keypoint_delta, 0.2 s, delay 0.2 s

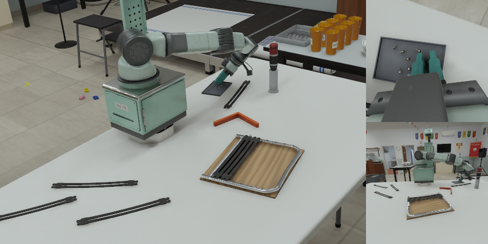R 95 985 2220, -63 77 10, 16 0 99, 13. Camera 1006, -4 47 88, 100 8 0

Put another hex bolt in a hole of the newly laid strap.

R500501500501500506499500494
